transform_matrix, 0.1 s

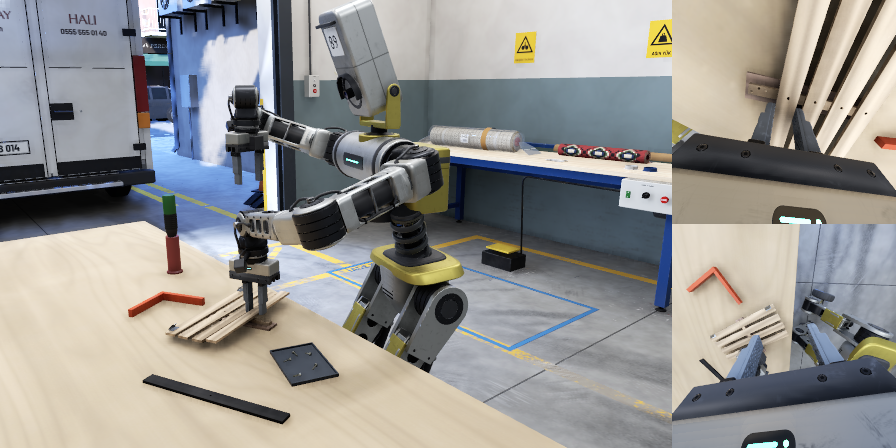R 336 -173 1070, 1 0 -100, -86 -50 0, 64. L 383 47 794, 0 -1 -100, 68 -73 0, 26. Base. Camera 666 1271 1306, -36 -90 -24, -93 37 -1
right matrix: 0.503 -0.864 0.005 0.336 -0.864 -0.503 0.000 -0.173 0.003 -0.005 -1.000 1.070; gripper: 0.064
left matrix: 0.733 0.681 -0.001 0.383 0.681 -0.733 -0.006 0.047 -0.005 0.003 -1.000 0.794; gripper: 0.026
base: 0.000 0.000 0.000

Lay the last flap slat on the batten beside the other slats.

left matrix: 0.733 0.680 -0.001 0.383 0.680 -0.733 -0.006 0.047 -0.004 0.003 -1.000 0.792; gripper: 0.016
